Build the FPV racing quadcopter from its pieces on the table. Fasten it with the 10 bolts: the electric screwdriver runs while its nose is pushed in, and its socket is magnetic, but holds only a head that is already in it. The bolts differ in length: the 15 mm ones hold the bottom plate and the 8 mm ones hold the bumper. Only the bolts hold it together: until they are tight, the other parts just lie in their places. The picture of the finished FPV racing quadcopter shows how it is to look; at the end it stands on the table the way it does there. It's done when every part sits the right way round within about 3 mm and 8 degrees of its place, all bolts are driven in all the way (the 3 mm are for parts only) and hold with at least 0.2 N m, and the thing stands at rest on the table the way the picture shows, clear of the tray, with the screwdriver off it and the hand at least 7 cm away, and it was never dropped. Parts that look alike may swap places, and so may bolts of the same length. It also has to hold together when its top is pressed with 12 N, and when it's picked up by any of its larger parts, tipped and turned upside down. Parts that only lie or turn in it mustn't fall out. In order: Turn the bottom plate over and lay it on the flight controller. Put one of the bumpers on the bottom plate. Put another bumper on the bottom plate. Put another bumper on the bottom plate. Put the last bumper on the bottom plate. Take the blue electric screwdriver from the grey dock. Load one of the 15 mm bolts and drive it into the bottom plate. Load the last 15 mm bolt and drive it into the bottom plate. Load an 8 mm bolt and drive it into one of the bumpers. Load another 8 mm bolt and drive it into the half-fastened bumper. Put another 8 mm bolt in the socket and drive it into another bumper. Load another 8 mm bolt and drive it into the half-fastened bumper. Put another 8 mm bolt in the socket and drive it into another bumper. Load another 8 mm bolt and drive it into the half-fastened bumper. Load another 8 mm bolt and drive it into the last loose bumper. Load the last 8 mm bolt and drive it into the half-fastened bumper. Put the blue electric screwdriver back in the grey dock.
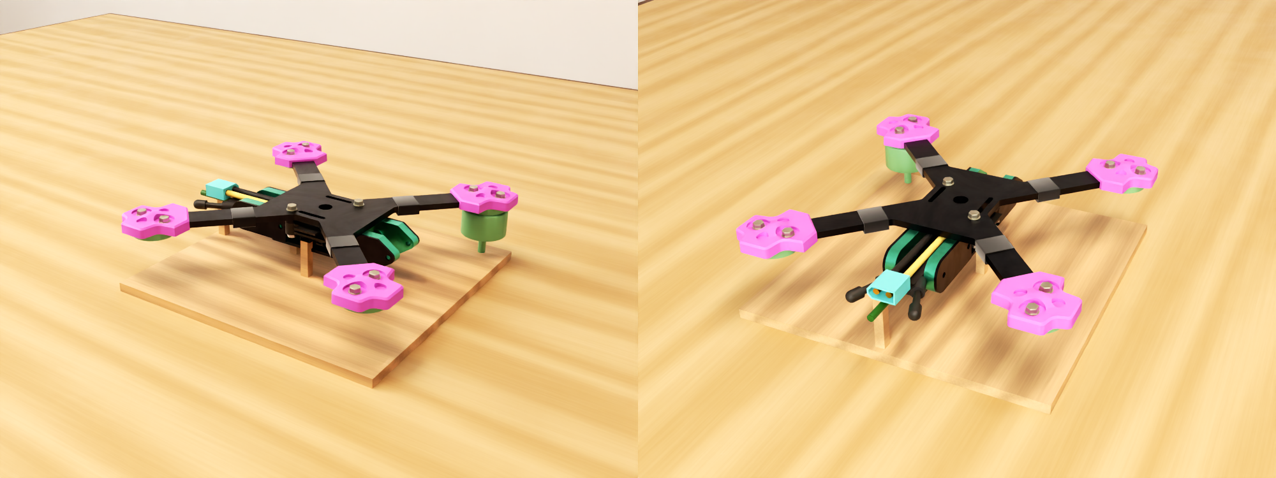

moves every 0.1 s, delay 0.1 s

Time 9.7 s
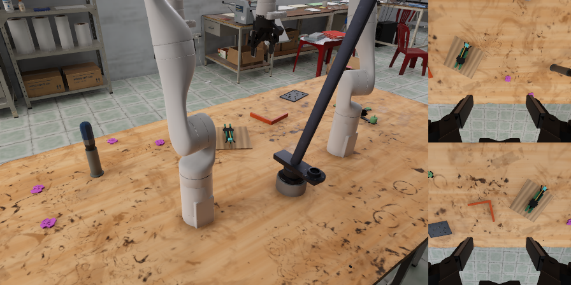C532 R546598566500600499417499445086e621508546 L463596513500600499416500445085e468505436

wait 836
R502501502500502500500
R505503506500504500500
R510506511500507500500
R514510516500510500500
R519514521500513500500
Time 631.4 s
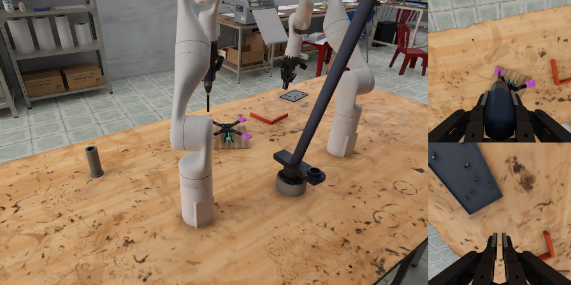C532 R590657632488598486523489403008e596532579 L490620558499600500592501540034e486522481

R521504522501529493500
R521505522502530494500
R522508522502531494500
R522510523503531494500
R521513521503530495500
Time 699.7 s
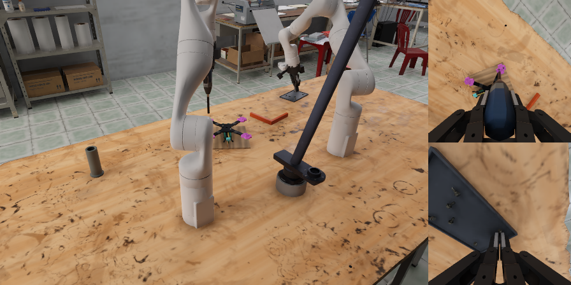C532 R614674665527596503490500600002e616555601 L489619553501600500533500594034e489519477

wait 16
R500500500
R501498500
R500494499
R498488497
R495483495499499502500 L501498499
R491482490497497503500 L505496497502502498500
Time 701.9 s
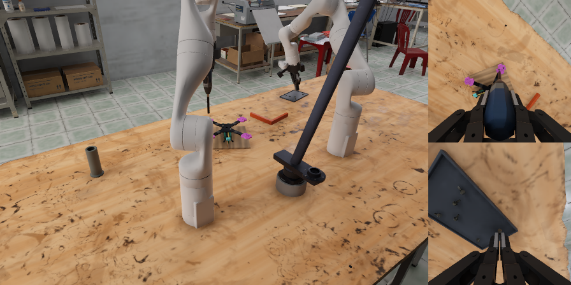C532 R614671664527596503490500600002e616553600 L489619553501600500533500594034e489519477

R487482484495496505500 L510494494504504497500
R481482476493495507500 L514492492506505496500
R478484470492494508500 L518490489507506495500
R473489463490492510500 L522487486510508493500
R470494459490491512500 L526485483511509492500
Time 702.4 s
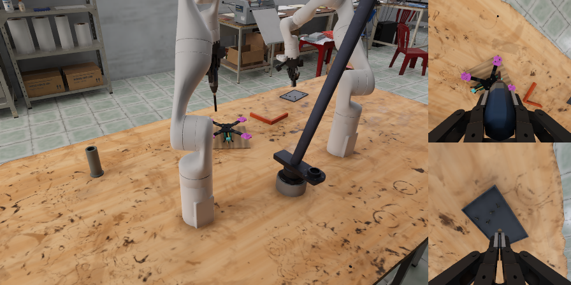C532 R605662652515599494480509598002e620546596 L497616549509599509541488590034e488514469

R470496458490492512500e518494495 L527484482512510492500
R469498458490492512500 L528483482512510492500
R468499457490491513500 L527484483512509492500
R469498458491492513500 L524486485511508493500
R471498461492493513500 L519488488509507495500
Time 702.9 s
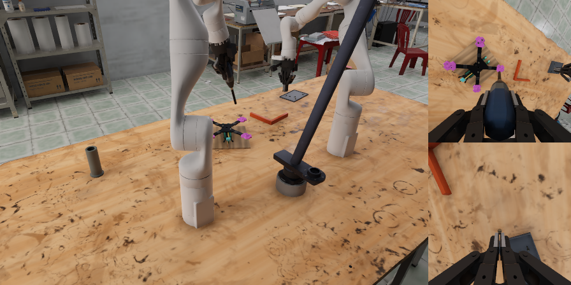C532 R588660630496597478461519590002e628542592 L511609540525593527553463577034e484506447

R471500461492492513500 L514491492507505496500
R470501459492492514500 L509494495504503497500
R469501457492492514500 L505496497502502498500
R469500457493492514500
R469500457493493515500 L500499499
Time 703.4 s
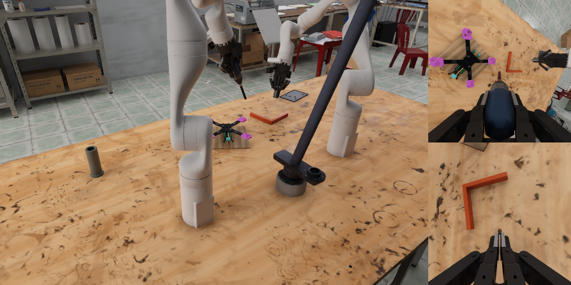C532 R572660608478590463444520580002e635543592 L517605537532588534555453569034e483504438

R469500457493493515500
R469500458494493515500
R468501457494493516500
R470501459495494516500
R473501464495495514500
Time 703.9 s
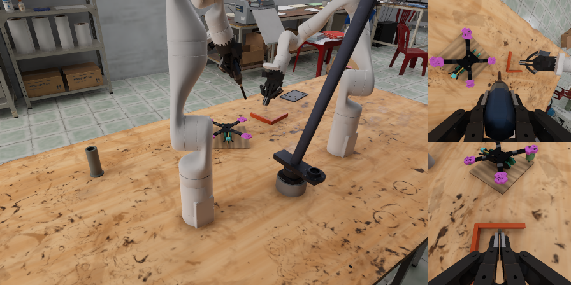C532 R556660584462577449429511570002e642550596 L517606537533588534555453569034e483504438

R477502470496496512500
R481502475497497510500
R485502481498497508500
R490501487498498506500
R495501492499499504500
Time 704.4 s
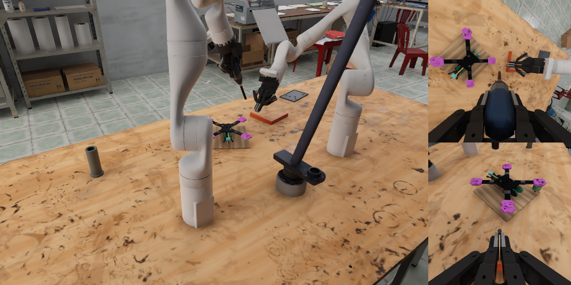C532 R545661570453566441423501564002e645561602 L517606537532588534555453569034e483504438

R498500497
R499500499 L500499500
hold
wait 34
L501500501500499500500
R500500500501499501500 L503500504499498501500
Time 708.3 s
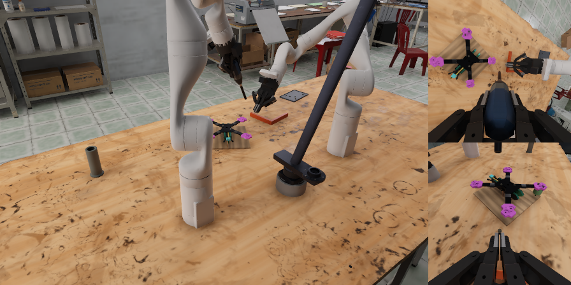C532 R545661569451564441423500564002e646564603 L517606537532588534555453569034e483504438

R500500500502499503500 L508502508497496501500
R499500500503500504500 L512503512495494502500
R499500500504500505500 L515505516493492503500
R499500501506499507500 L519506521491490504500e524510534
R499500501507498508500 L522507525490488504500e537515539
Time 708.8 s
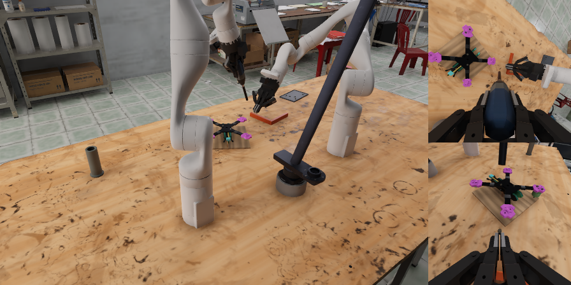C532 R544661569448564443422493562002e649565603 L522607542527592530550460577034e486505446

R498499501508498510500 L525508528489487505500
R498499501508498510500 L524509527490487505500e540524543
R498500502507499509500 L523511523491489505500
R498500500506499507500 L519512519494491504500
R499499500505499506500 L514511516496493503500
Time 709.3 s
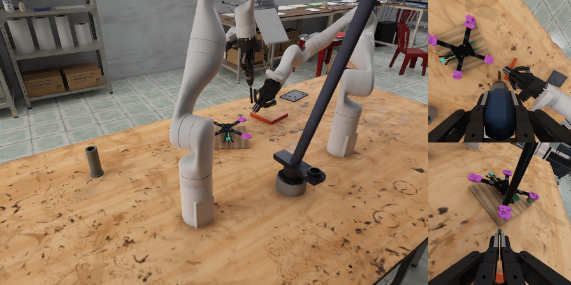C532 R543661569440562450423472557002e657569602 L533612555513598516533480592034e505516468

R499499500503499504500 L509510511497495502500
R500499501502500502500 L504509507
R500500500501500501500 L503507503
L501504501
L500501500
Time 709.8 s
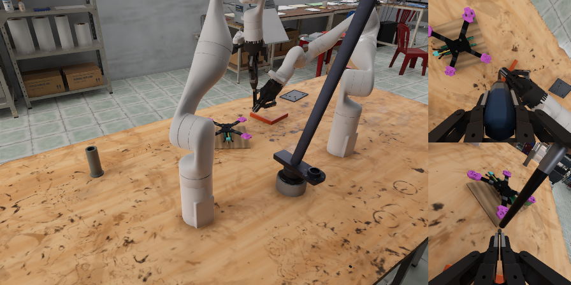C532 R543661570436560453425463555002e661571601 L538618561509599512527486595034e512523476

L500501500
hold
hold
hold
hold
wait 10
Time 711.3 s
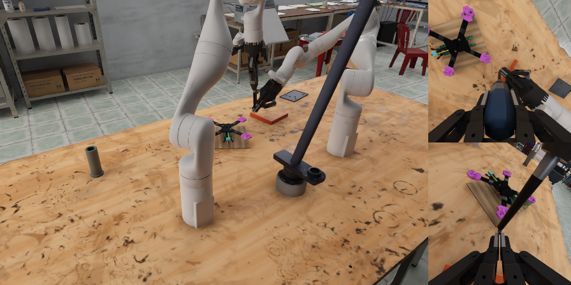C532 R543661570436560452425463555002e661572601 L538619561509599512527486595034e512523477

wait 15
R500499500
R501499500
R501498500
R502497499
R501495498
R501495499501500501500
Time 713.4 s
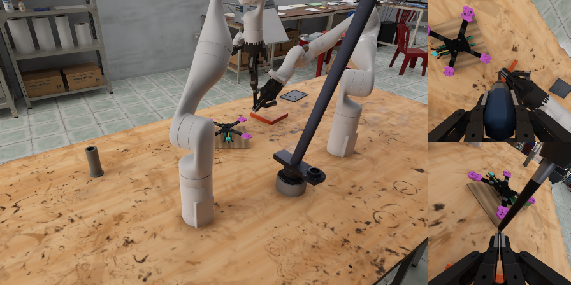C532 R543660569436560452425463555002e662571601 L538619561509599512527486595034e512523477

R500496500
hold
R498498500
R498498501499500499500
R499499501499500498500
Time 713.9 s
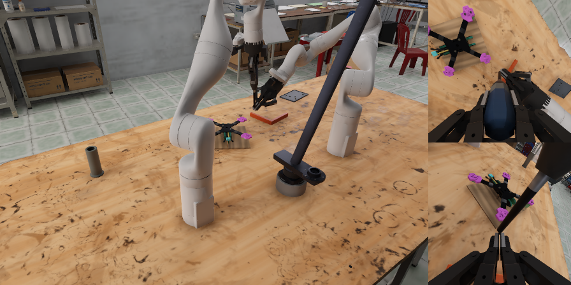C532 R543658569436560453425462554002e662570600 L538619561509599512527486595034e512523476

R500500501497501496500 L501499499499500500500
R500500500495501494500
R500500500493502492500
R501500500492502491500 L500500499
R501500500492502491500
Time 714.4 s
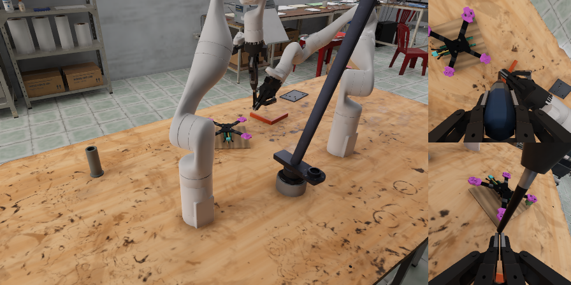C532 R543658569441563449423476559002e657566601 L538618561508599512527486595034e512523476

R500499500492502491500
R500499499493502491500
R501499500494502491500
R501500500495501494500
R501500499496501496500
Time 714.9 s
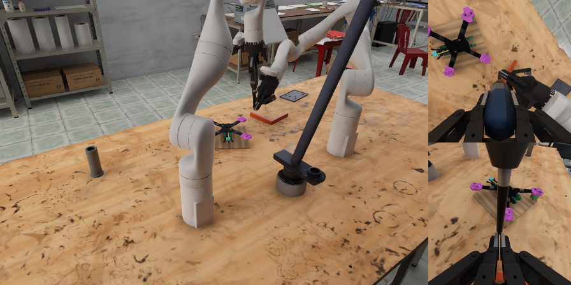C532 R544658569450564442422496563002e648562602 L538618561508599513527486595034e512523476

R501500499
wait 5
R500499500
hold
hold
hold
hold
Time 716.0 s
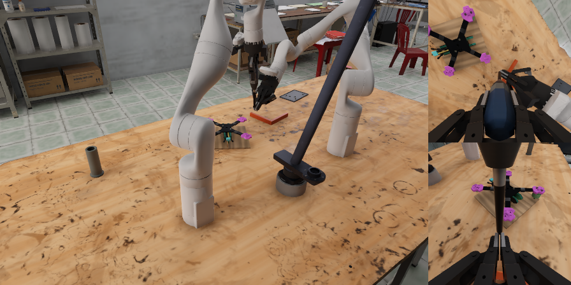C532 R544658568451564441423500563002e646562602 L538618561509599512527486595034e512523476

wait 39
R500500500500500500514
R500500500500500500503
R501500500
R501499501
R501498502 L498496498
R501497502 L494496494
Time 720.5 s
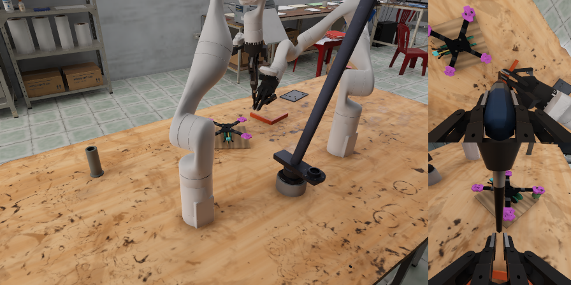C532 R544658568451564441423500563007e646561602 L538619561509599511527487595034e512524477

R499496500 L488496490500500500500
R496495496 L483497486499500501500
R491495491 L476497481498500501500
R485497486 L470498476498500502500
R479498482 L463499471498500502500
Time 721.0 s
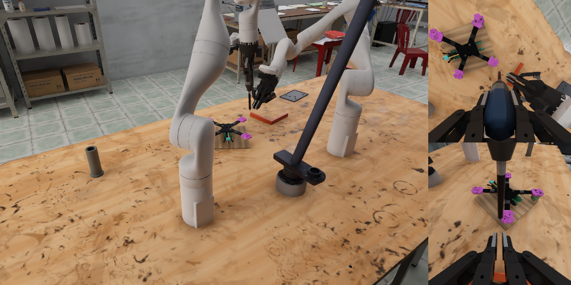C532 R543656567451564441423500563008e645560601 L531618554508599510527488596034e508519472

R474499476 L462500466497500502500
R471499473 L460502463497500503500
R471500474 L459503463497500503500
R472500474 L459503463496500502500
R471501473 L460502465496500502500
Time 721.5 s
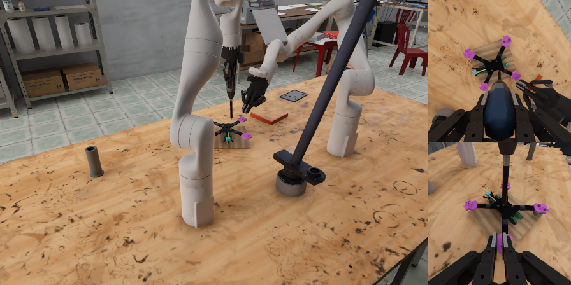C532 R529655555452564441422500563008e632559603 L511619536504600506527493596034e499511459

R470501472 L463503468497500503500
R470501473 L468505472498500502500
R472502475 L474505477498500502500
R476503477 L480505484
R480505480 L489505490498500501500
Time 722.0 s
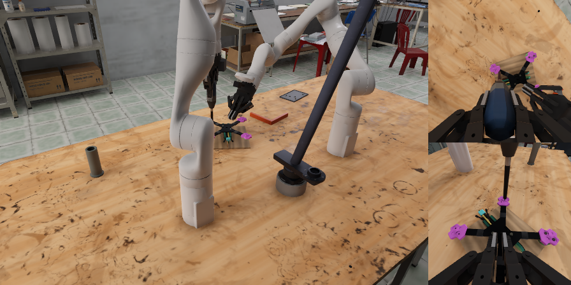C532 R514656540452564441422500563008e614558603 L492622520500600501528499596034e492506448

R483506483 L494505495
R488507488499500500500 L497504498
R492506492 L499503500
R495505496
R497503498 L500500500
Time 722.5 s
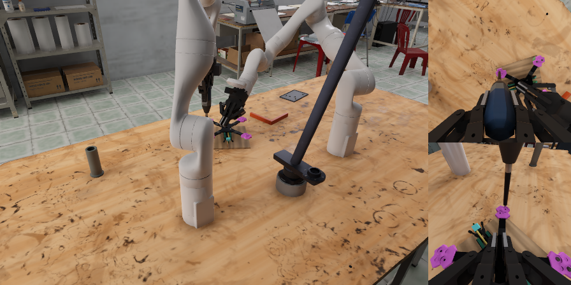C532 R506659532452564440422501563008e603561603 L489624517500600500527500596034e491506448

R499503499
hold
hold
hold
hold
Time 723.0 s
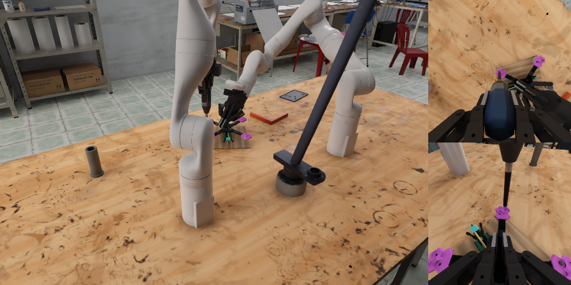C532 R505660531452564440422501563008e602562603 L489625517500600499528501596034e491506449

hold
hold
hold
hold
hold
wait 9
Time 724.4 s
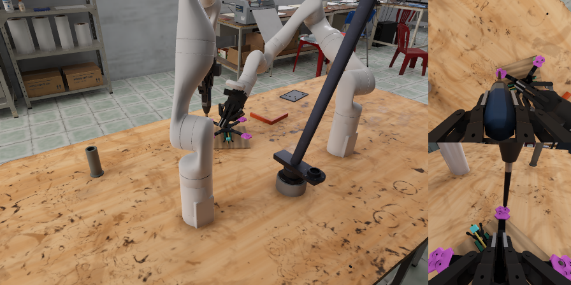C532 R505660531452564440423501563008e602562603 L489625517500600499528501596034e491506449

hold
hold
hold
hold
hold
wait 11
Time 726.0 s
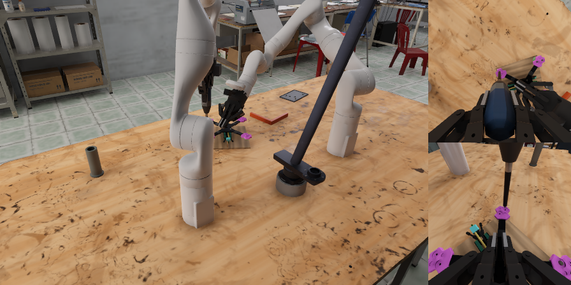C532 R505660531452564440423501563008e602562603 L489625517500600499528501596034e491506449

hold
hold
hold
hold
hold
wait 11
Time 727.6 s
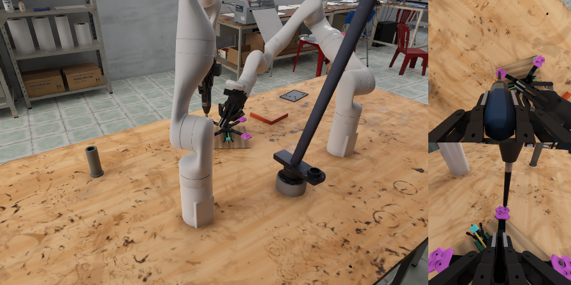C532 R505660531452564440423501563008e602562603 L489625517500600499528501596034e491506449

hold
R500501500 L500500501
R500503500 L500501501
R500505500 L500503501
R500505500 L500502501
R500505501 L500502501
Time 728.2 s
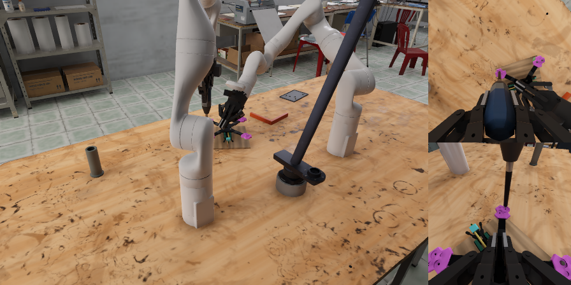C532 R505661531452564440422501563008e602563604 L489625518500600500528500596034e491507449

R500504501
R499503500
hold
R499503500
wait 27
L501499499500500501500
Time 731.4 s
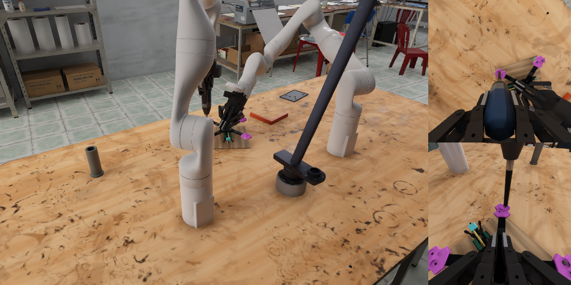C532 R505662531452564440422500563008e602565604 L489626518500600500528501596034e492507450

hold
hold
hold
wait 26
L500500500
hold
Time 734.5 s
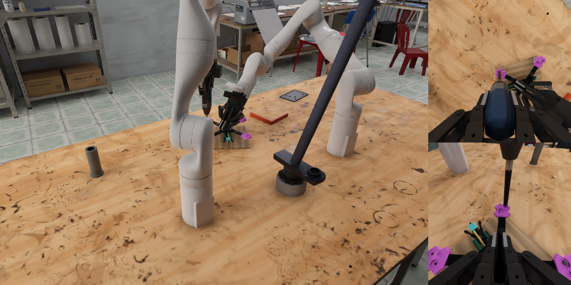C532 R505662531452564440422500563008e602565604 L489626518499600500528501596034e492507450

L500501500
hold
L500501500
L500501500
hold
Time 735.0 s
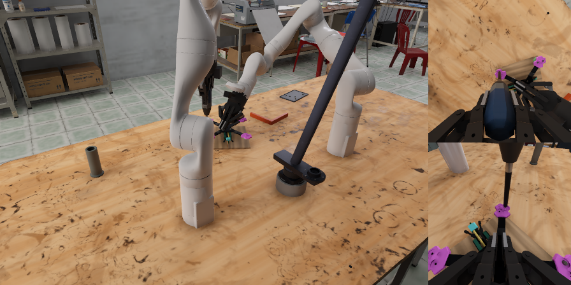C532 R505662531452564440422500563008e602565604 L489627518499600500528501596034e492507450

L500500500
L500500500
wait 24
L500501500
L500503500
L500504500
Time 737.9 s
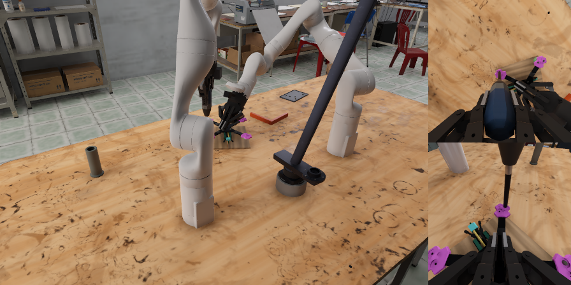C532 R505662531452564440422500563008e602565604 L489628518499600499528501596034e492507450

L500505500
hold
hold
hold
L500504499
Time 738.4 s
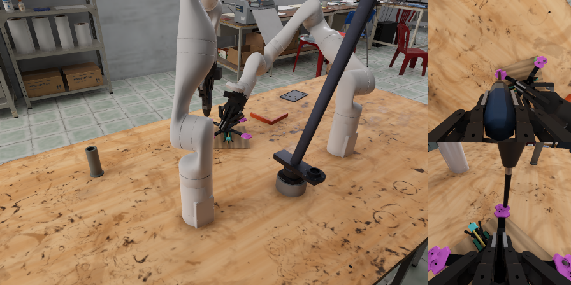C532 R505662531452564440422500563008e602565604 L489628518499600499528501596034e492507451

hold
hold
L500504500
hold
hold
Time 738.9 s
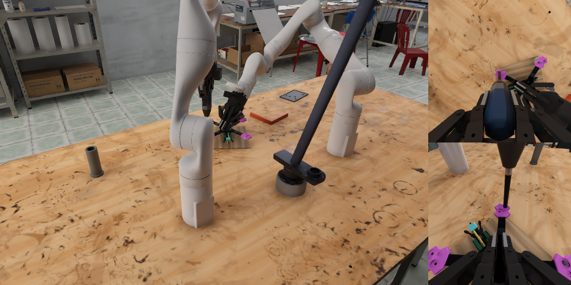C532 R505662531452564440422500563008e602565604 L489628518499600499528501596034e492507451

L500504499
L500505499
hold
hold
hold
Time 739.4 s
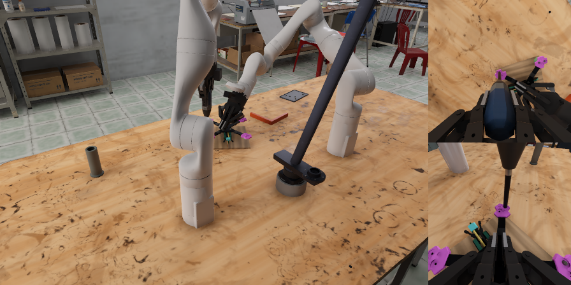C532 R505662531452564440422500563008e602565604 L489629518499600499527501596034e492507451

hold
hold
hold
L500505500
hold
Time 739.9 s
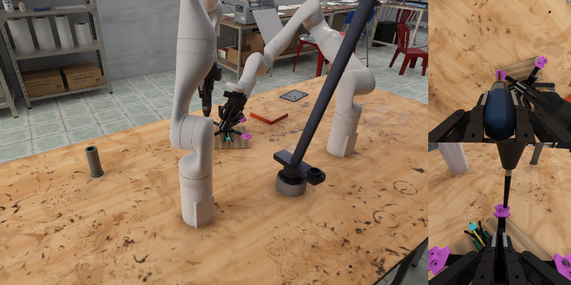C532 R505662531452564440422500563008e602565604 L489629518499600499528501596034e492507451

hold
hold
hold
hold
hold
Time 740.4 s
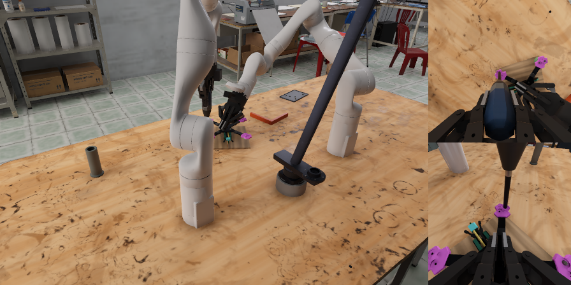C532 R505662531452564440422500563008e602565604 L489629518499600499528501596034e492507452

hold
L500505499
hold
hold
hold
